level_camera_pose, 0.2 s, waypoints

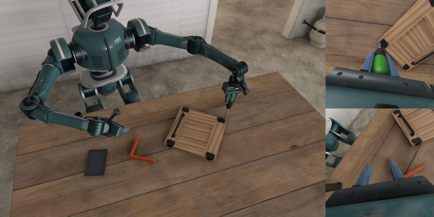R -197 927 740, 34 73 59, 85 2 -52, 50. L 365 915 911, 0 100 -1, -98 0 -19, 32. Base. Camera 1847, 0 73 68, 100 0 0
R451732435534573559585502448050 L591729478500600499402500481032 B500500500

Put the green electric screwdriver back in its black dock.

R451732435535573559585502448050 L591727478500600499402500482000
